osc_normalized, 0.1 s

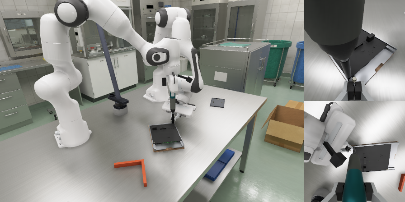R 397 77 221, 1 1 -100, 70 -71 0, 31. L 384 106 41, 15 -86 -49, -99 -17 0, 2. Camera 964 -655 585, -64 65 -41, 73 69 -5

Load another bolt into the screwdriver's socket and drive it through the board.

[0.003, -0.001, 0.000, 0.000, 0.000, 0.000, 0.99, 0.000, 0.000, 0.000, 0.000, 0.000, 0.000, 1.00]
